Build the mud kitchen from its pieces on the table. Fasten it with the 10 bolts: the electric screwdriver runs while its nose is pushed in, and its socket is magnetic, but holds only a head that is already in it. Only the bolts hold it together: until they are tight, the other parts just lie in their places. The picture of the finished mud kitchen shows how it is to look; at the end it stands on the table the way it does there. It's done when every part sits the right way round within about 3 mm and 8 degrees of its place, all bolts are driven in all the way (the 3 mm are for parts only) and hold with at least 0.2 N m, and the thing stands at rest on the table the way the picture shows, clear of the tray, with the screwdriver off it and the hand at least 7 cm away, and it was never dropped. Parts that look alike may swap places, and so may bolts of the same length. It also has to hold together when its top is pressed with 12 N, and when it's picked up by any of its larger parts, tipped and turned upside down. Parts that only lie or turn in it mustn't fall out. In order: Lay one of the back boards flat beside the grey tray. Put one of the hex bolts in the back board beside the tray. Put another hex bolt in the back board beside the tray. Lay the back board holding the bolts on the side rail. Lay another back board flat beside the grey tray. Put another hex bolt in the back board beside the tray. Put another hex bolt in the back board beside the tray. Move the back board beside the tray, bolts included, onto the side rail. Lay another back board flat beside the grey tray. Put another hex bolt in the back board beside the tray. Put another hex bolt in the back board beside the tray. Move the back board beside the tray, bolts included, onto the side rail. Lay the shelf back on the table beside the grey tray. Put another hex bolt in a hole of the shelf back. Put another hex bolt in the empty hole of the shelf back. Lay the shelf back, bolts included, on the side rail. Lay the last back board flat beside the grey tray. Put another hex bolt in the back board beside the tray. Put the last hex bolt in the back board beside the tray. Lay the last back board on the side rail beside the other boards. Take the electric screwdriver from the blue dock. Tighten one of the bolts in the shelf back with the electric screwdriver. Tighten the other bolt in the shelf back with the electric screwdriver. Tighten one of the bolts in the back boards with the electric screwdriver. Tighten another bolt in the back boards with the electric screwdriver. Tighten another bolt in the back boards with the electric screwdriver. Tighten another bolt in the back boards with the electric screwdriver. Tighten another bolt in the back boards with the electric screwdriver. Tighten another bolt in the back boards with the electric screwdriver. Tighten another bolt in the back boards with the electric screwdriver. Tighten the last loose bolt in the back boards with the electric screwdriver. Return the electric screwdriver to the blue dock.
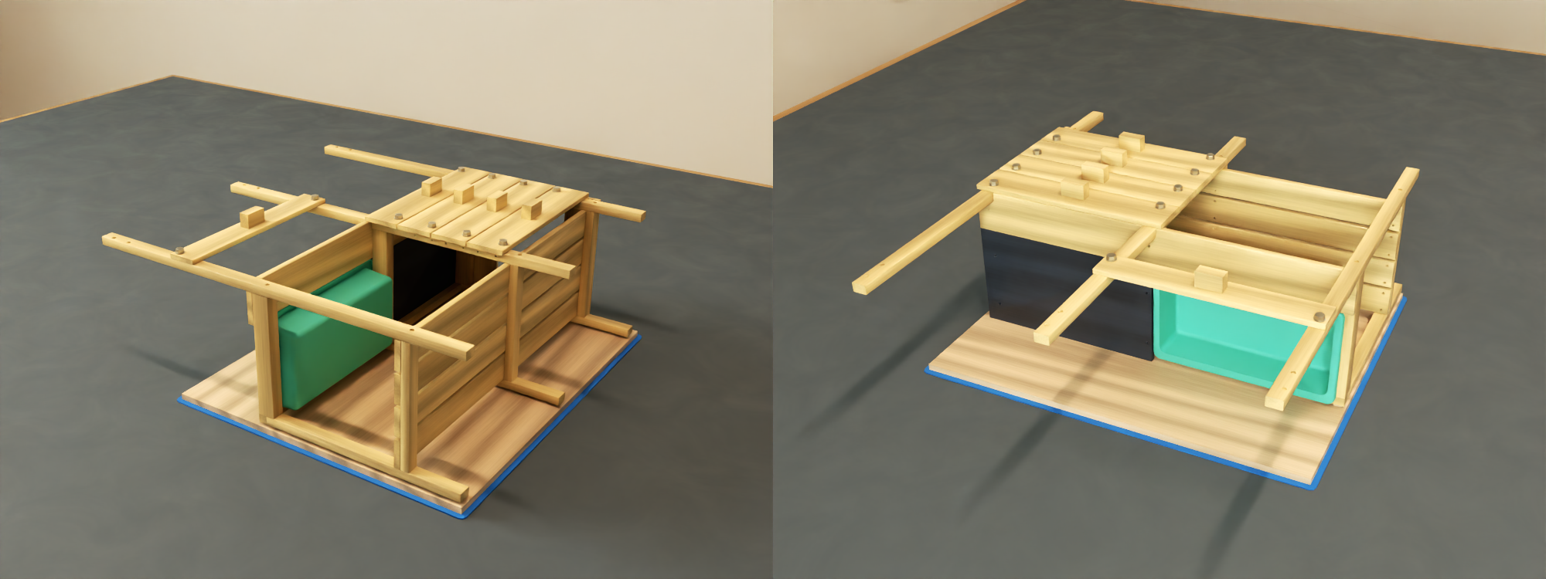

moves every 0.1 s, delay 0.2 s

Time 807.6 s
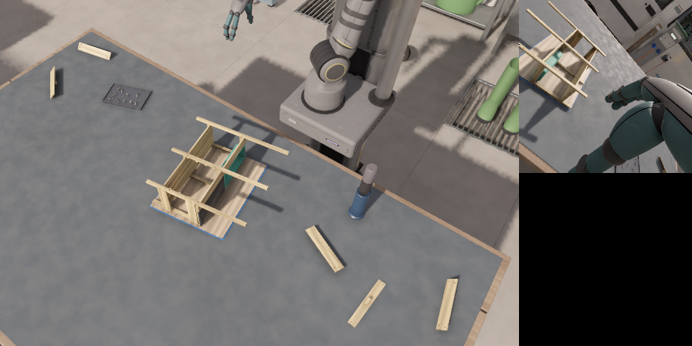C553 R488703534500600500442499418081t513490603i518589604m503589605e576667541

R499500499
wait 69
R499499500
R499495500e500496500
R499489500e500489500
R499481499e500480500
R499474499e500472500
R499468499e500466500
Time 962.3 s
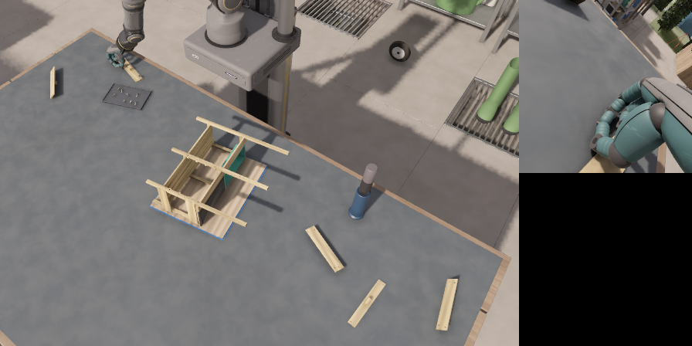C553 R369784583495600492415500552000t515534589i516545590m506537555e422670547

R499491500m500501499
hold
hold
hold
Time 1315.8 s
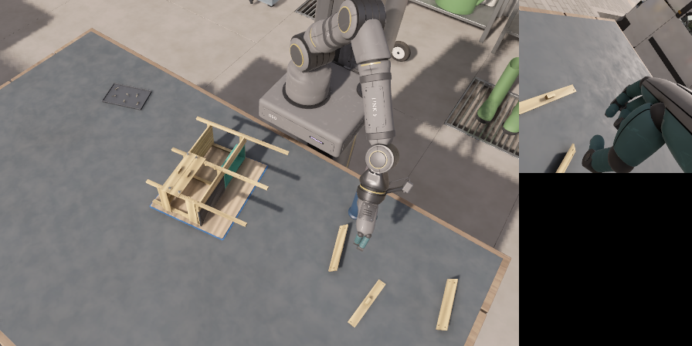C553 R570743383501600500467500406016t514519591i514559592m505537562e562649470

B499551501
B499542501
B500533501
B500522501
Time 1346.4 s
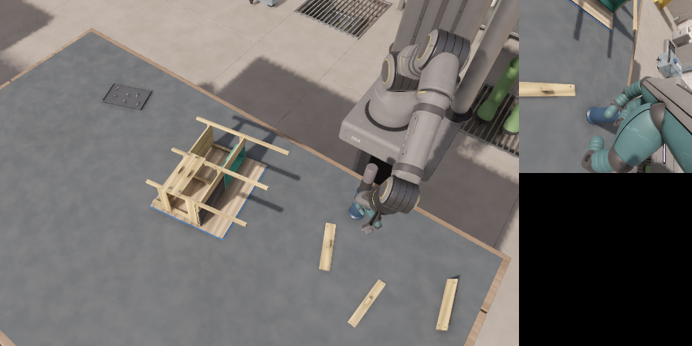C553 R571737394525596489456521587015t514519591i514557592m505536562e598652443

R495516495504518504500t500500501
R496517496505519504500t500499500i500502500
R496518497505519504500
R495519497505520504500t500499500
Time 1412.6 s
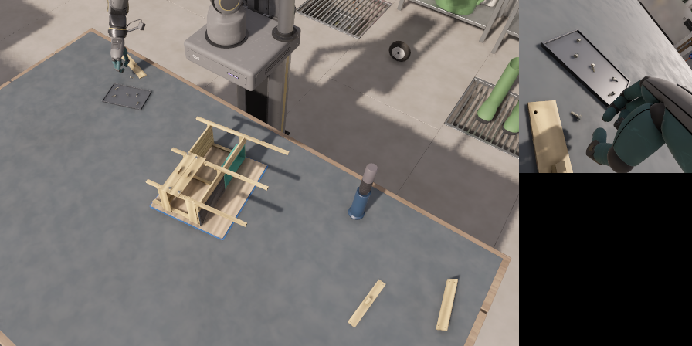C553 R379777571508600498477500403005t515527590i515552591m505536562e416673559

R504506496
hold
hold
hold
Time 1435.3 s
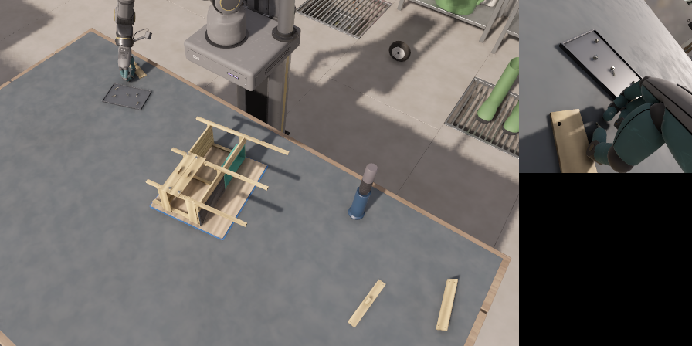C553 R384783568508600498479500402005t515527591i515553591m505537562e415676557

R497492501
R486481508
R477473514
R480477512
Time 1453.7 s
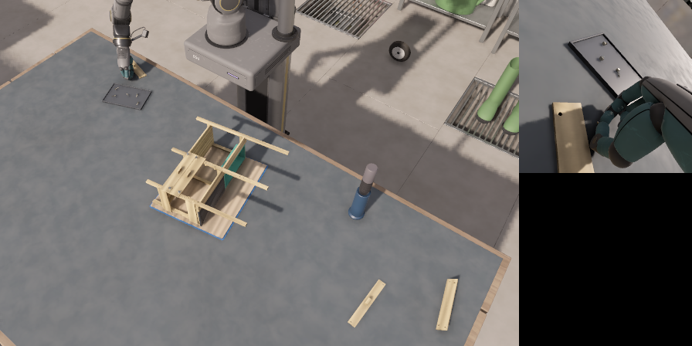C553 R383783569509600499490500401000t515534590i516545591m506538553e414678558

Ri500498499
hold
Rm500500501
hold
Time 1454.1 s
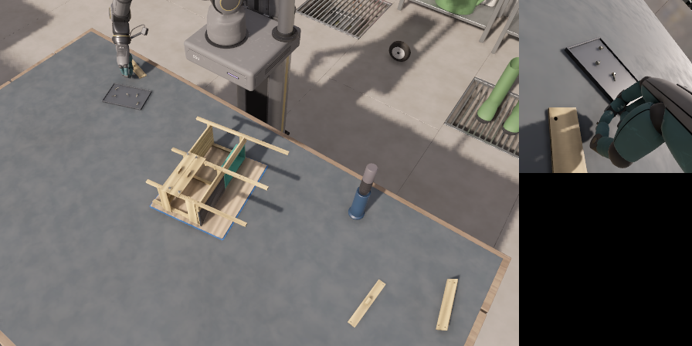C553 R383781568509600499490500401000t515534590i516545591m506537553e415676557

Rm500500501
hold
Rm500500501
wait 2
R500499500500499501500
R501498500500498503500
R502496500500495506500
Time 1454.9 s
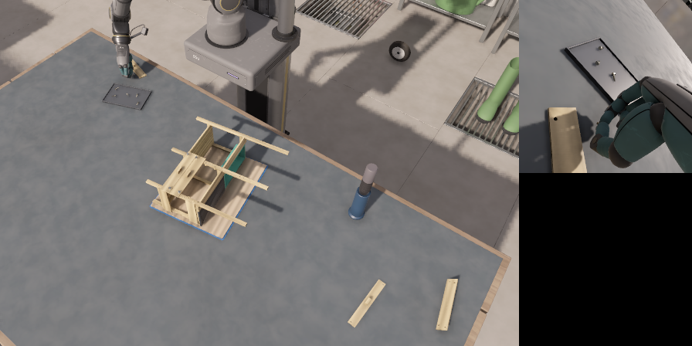C553 R383781568509600499490500401000t515534590i516545591m506537555e415676557

R505494501500491509500
R506493502501488512500
R507492502500487515500
R508492502500486516500
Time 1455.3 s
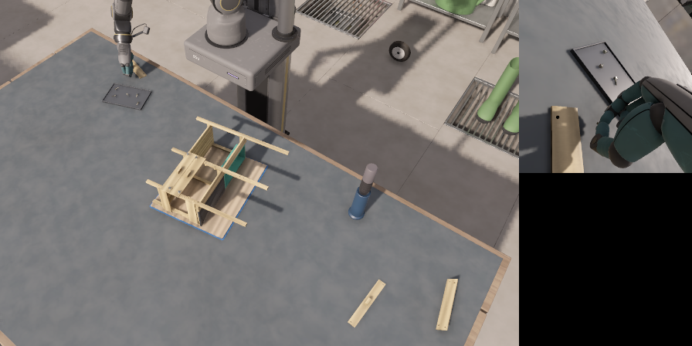C553 R384780569502600499495499400000t515534590i516545591m506537555e416674557

R508492502499486515500
R508492502498486515500
R508492502497486515500
R508492502497486515500
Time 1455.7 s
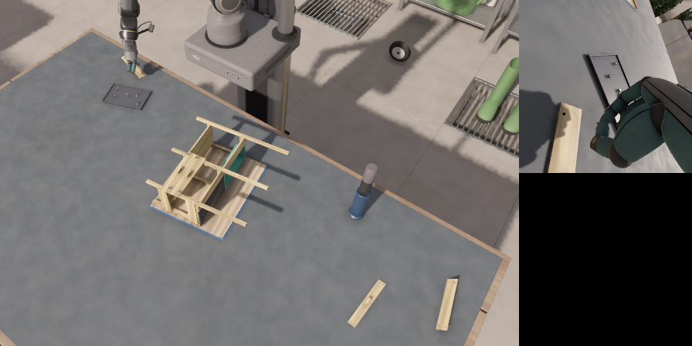C553 R386776570481598496515499401000t515534590i516545591m506537555e418669558

R507493502497486515500
R506494502496486514500
R507494503495486514500
R507493503494486514500
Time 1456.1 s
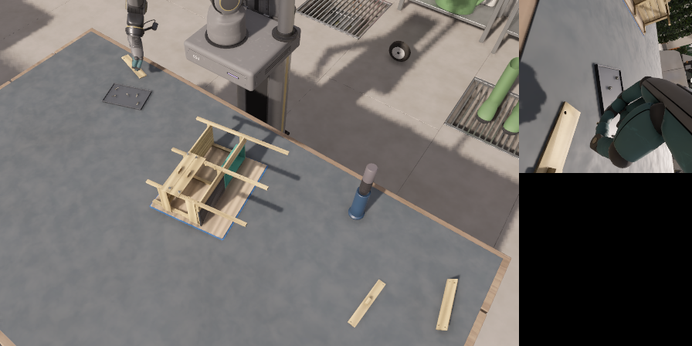C553 R388773570464592487532500405000t515534590i516545591m506537555e419666560

R507493503493486514500
R507494503493486514500
R506496503492487513500
R506496502492488512500e494509510
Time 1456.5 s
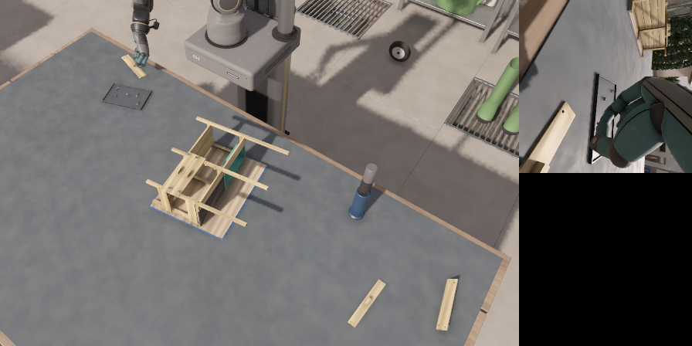C553 R390770571451583472549499413000t515534590i516545591m506537555e418666564

R504497501494490509500
R503498500496493506500
R502499500498496503500
hold
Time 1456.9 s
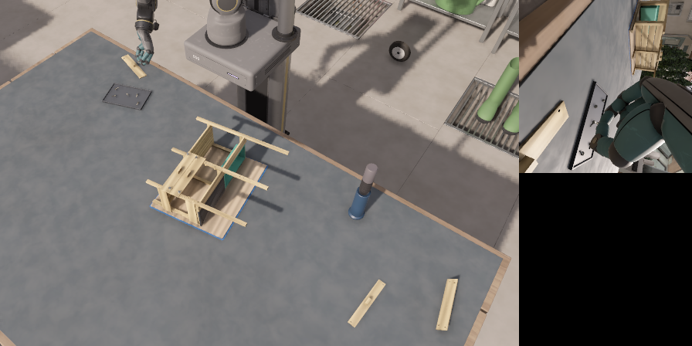C553 R392769571445572458561500421000t515534590i516545591m506537555e416669568

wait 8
R500501499
R500503499
R500507500
R500513500
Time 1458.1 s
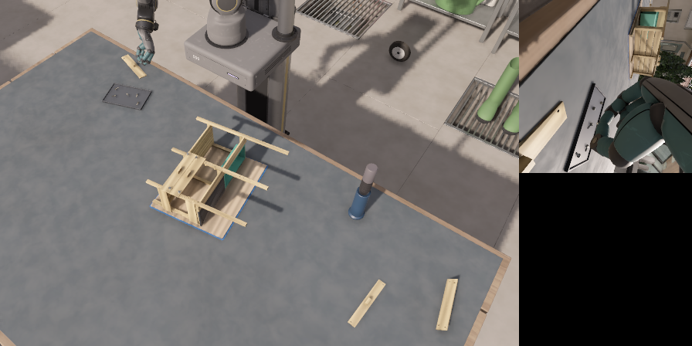C553 R393768571445571455563500422000t515534590i516545591m506537555e416669569

R501518500
R500521501
R500521502
R500517501
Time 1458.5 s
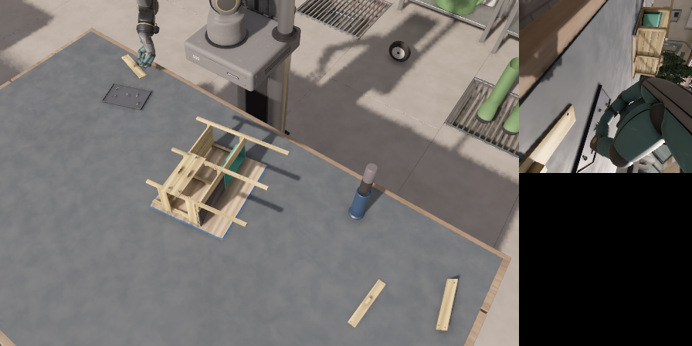C553 R393772571445571455563499422000t515534590i516545591m506537555e414673570

R500512500
R500506500
hold
hold
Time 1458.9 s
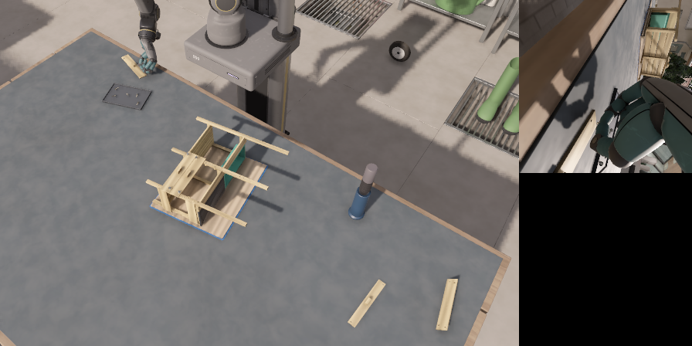C553 R393779572445571455563499422000t515534590i516545591m506537555e412678572

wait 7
R500500499
hold
R500501499
R500501499
R500501499
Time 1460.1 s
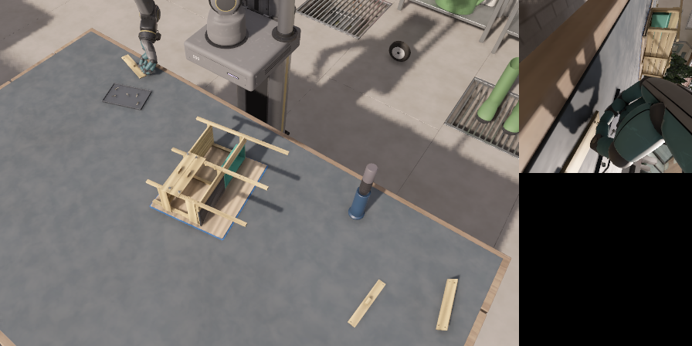C553 R393780572445571456563500422000t515534590i516545591m506537555e412679572

R500501499
R500501498
hold
hold
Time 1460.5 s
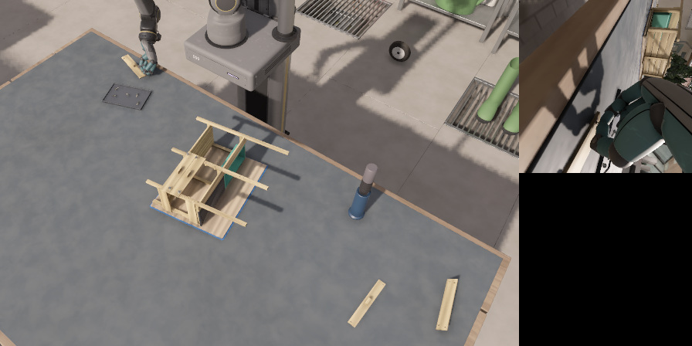C553 R393780571445571455563500422000t515534590i516545591m506537555e411679572

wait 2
R500500500
Rt500502500
R500500501
R500500501
Ri500497498
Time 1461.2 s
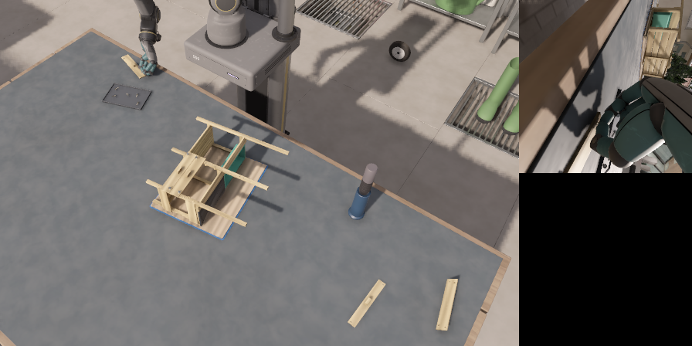C553 R393781571445571456563500422000t515534590i516545591m506537555e411679572

hold
R500501499
R500500498
hold
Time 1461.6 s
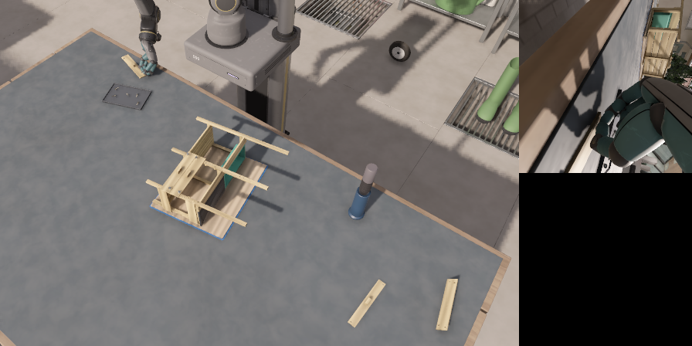C553 R393781572445571456563500422000t515535590i516545591m506537555e411679572

R500499498
hold
hold
Rt500502498
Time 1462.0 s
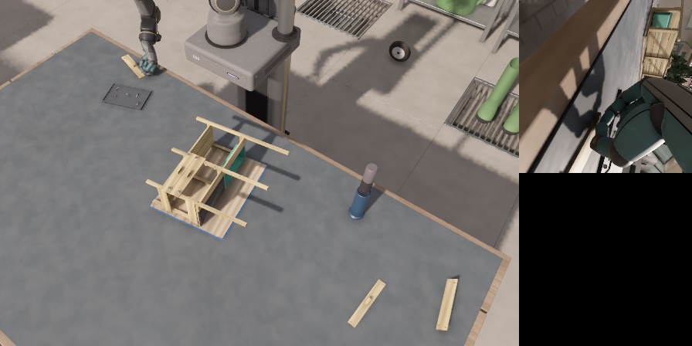C553 R393781571445571456563500422000t515534591i516545591m506537555e411679571

hold
hold
R499500500
R499500501
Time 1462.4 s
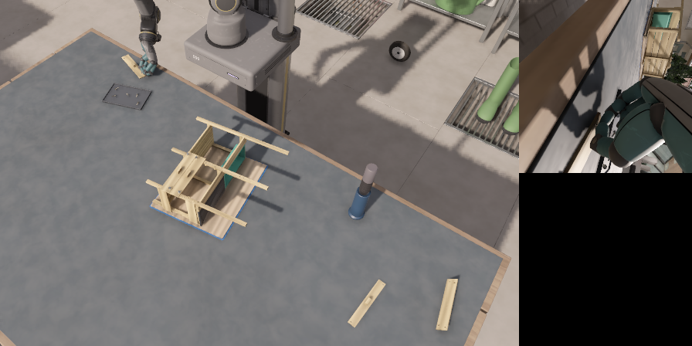C553 R393781571445571456563500422000t515534590i516545591m506537555e411679571

Rt501503499
R500501501
R500501500
R499501499499500501500i500498499
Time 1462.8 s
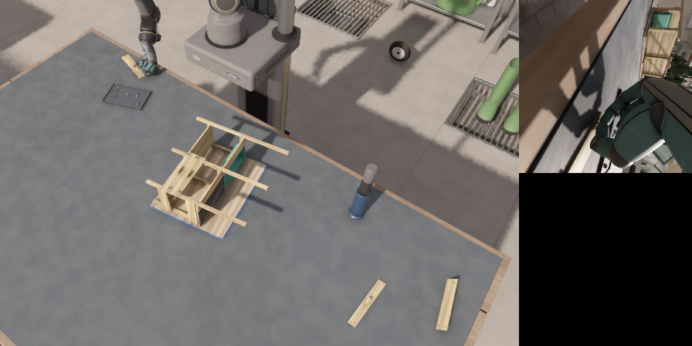C553 R393781571445571455563500422000t515534590i516545591m506537555e411679572

R500500499497500505500
R501500500494500509500
R502500500491500511500
R501501500490500512500
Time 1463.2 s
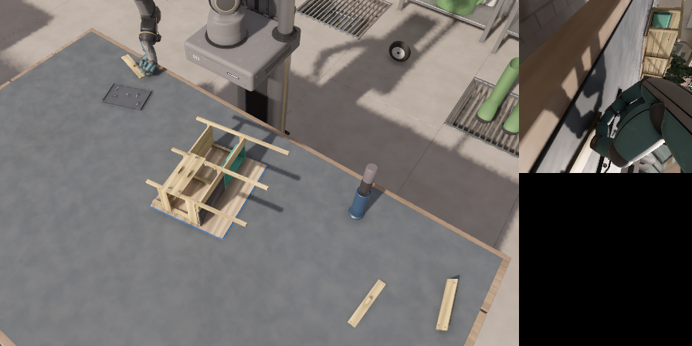C553 R393781571444569455563500422000t515534590i516545591m506537555e411680572

R501501501490500513500
R501501501491500513500
R501501501491500512500
R500501501491500511500
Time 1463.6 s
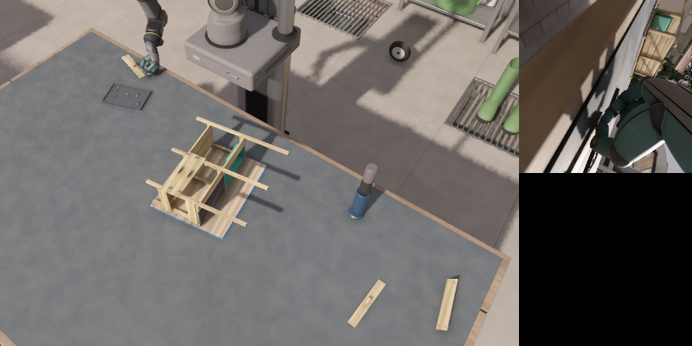C553 R393781571435554447563500422000t515534590i516545591m506537555e410684579

R500501500494500508500
R500500500
hold
hold
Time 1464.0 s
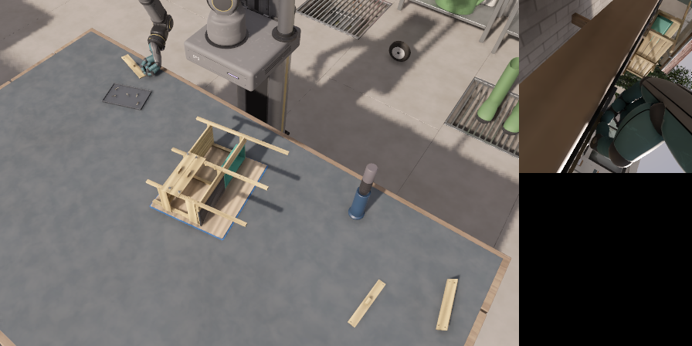C553 R393780572428539442563500422000t515535590i516545591m506537555e409690585

hold
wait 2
R500501499t500502499
Rt500501500i500499500
Rt500499500i500501500
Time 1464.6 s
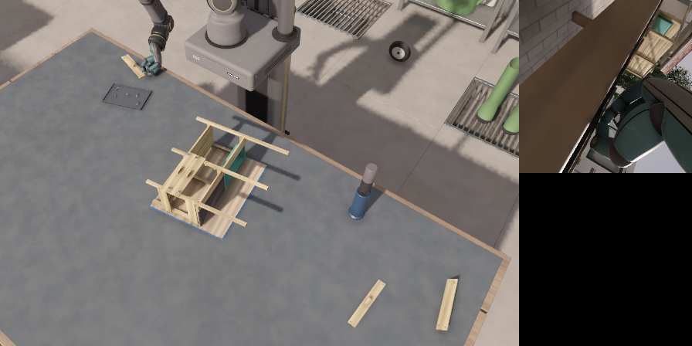C553 R393780572428538442563500422000t515535590i516545591m506537555e409690585

hold
Rt501497500i500502500
Ri500503500
R500500500t501497500
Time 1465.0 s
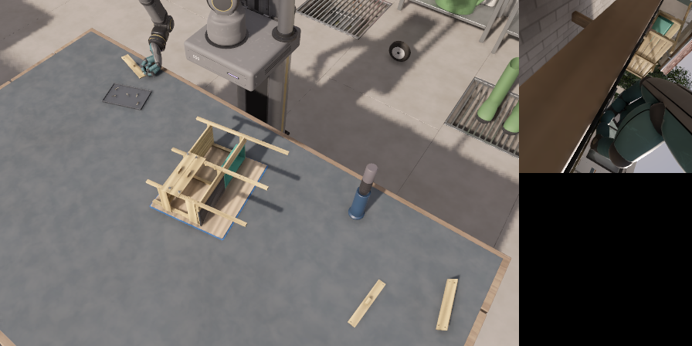C553 R393780572428538442563500422000t514534590i516546591m506537555e409690585

Ri499503500
Rt500497500
Rt500498501
Rt501496501i500502500
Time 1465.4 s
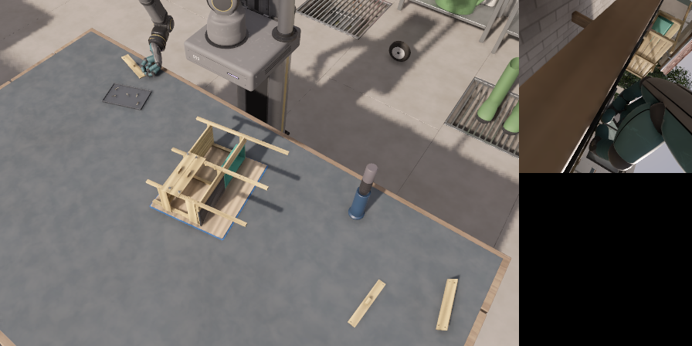C553 R393780572428538442563500422000t515532590i516549591m506537555e409690585

Rt501493501i500503500m500499503
Rt501493501m500500505
Rt501494501i500502501
Rt501496501m500500504
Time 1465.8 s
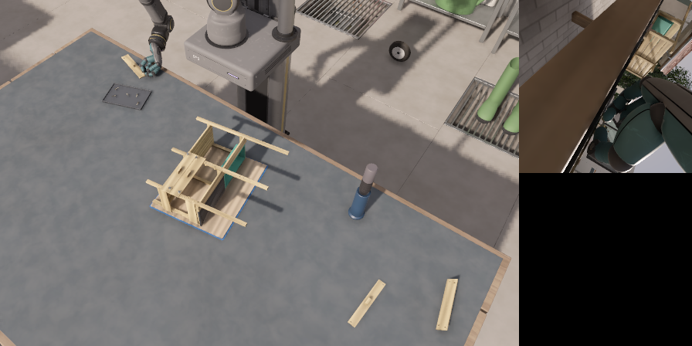C553 R394780572428538442563500422003t514529590i515551591m506537556e409690585

R500498500499500502500t501498501
R501496501497500503500t501501499i500499499
R502494502497500504500t500504499i500497499m500500498
R503493502497500503500e502498509
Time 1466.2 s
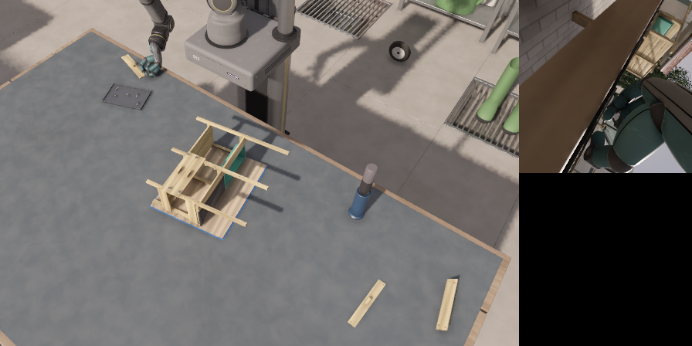C553 R394780572427537442563500422009t515523591i515553592m506537561e409690585

R501491501501500498500m500500497e504486506
R499488500506500492500t500500501i500502501m499500502
R498485498510500488500m500500502
R498484497511500486500m500500502
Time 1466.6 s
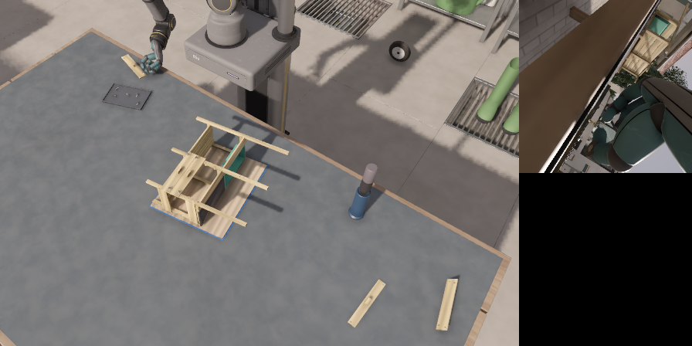C553 R394777573427535441563500422004t515527590i515550591m506537559e410689588

R497484496511500485500m500500502
R497484496511500485500
R496485496511500486500
R497486496511500486500
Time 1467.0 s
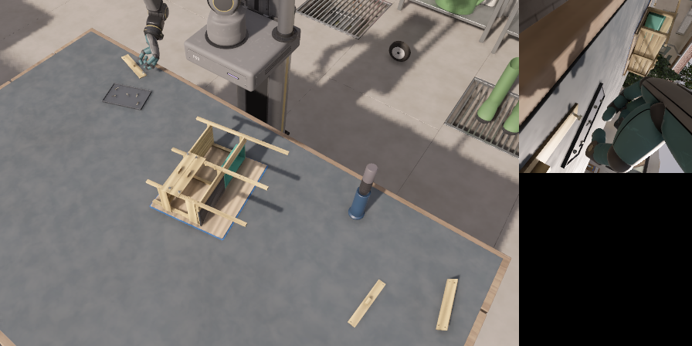C553 R394772572435555448563500422006t515526591i515553592m505537562e412677581

R498490497507500490500
hold
R499499499501500499500
hold
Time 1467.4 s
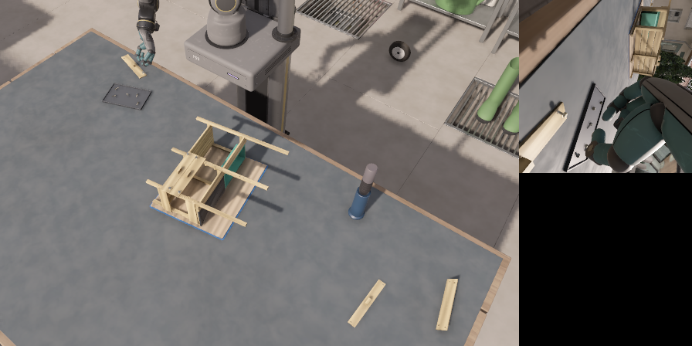C553 R393768571444570455562500422006t515526591i515553592m505537563e417668573

hold
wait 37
R496500499501500498500
R492501497502500495500
R485503494505501492500
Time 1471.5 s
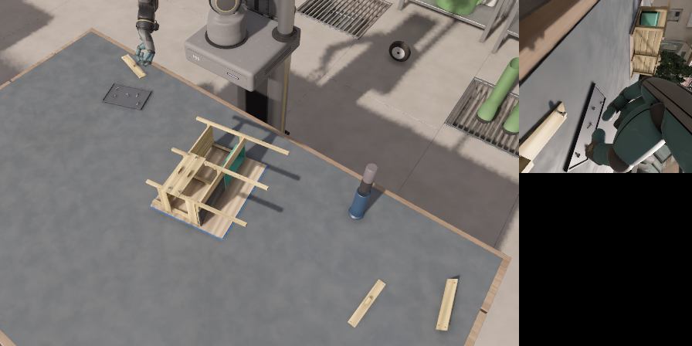C553 R393768571445570456562500422006t515526591i515553592m505537563e417668572

R481504492507501489500
R476504491508502487500
R474503490509502486500
R474502489509503486500
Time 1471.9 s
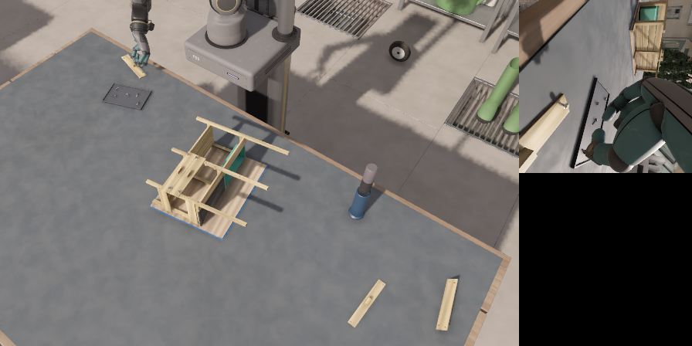C553 R389770569451577460562499421006t515526591i515553592m505537563e417668569

R476502487509503486500
R478502485509503486500
R480502484509503486500t500501500i500499500
R482502484509504486500
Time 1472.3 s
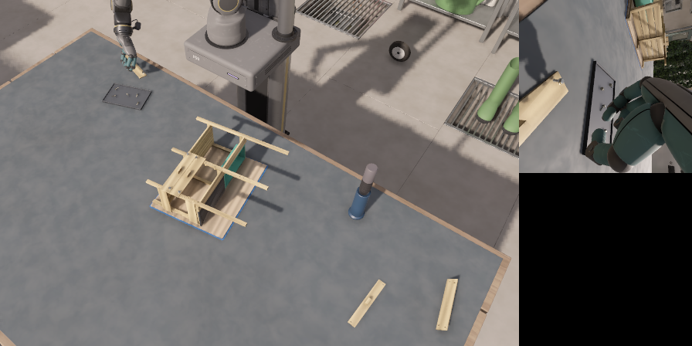C553 R381771566463588469560497420006t515526591i515553592m505537563e416671563

R483502485509504486500
R483500485509504487500
R484500484509504487500
R485500483509505487500
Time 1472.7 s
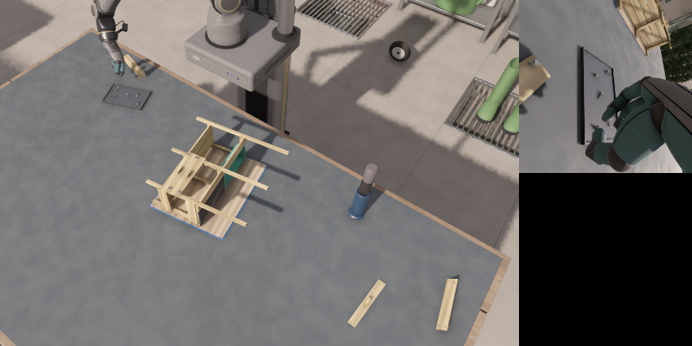C553 R374772561479596482556496417005t515527591i515552592m505537563e415675558

R486502483509505487500
R489504484508504488500
R493507486507504489500
R499510490505503493500
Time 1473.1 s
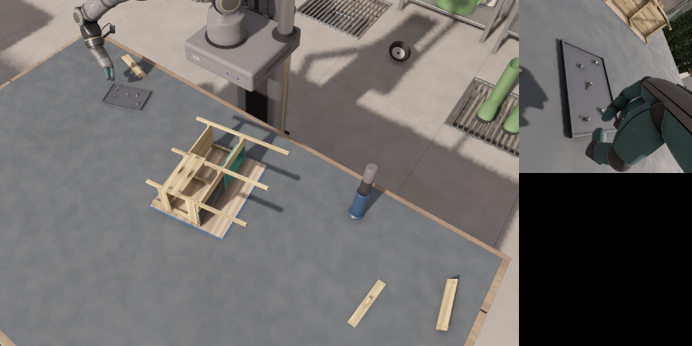C553 R368773554497600496550498414005t515527591i515552592m505537563e414682555

R503512494503502496500
R506511498
R506509500
hold
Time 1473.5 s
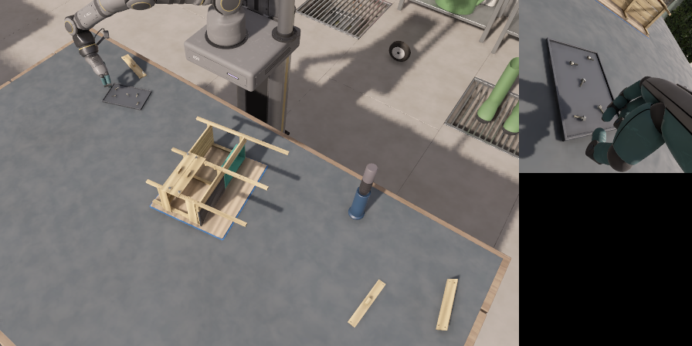C553 R368776551508600503547499412005t515527591i515552592m505537563e413688553

hold
hold
R500500500
hold
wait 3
